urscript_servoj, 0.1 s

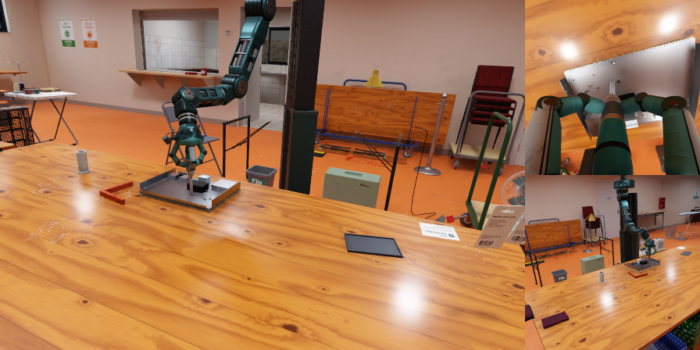R joints -47 21 69 36 -71 116, 341 373 120, -1 -1 -100, 27 -96 1, 24, tips 0 -21 135, 18 10 134, -17 10 134. Torso joints 815. Base. Camera 231 1474 494, -12 -93 -34, -99 11 5
servoj([-0.8244, 0.3677, 1.2117, 0.6202, -1.2471, 2.0268])
rq_move(213)
set_thumb([0.000, -0.021, 0.135])
set_index([0.018, 0.010, 0.134])
set_middle([-0.017, 0.010, 0.134])
set_torso([0.815])
set_base([0.000, 0.000, 0.0000])

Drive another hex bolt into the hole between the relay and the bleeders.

servoj([-0.8277, 0.3667, 1.2202, 0.6172, -1.2505, 2.0336])
rq_move(240)
set_thumb([0.000, -0.008, 0.126])
set_index([0.006, -0.004, 0.122])
set_middle([-0.005, 0.003, 0.124])
set_base([0.000, 0.000, 0.0003])
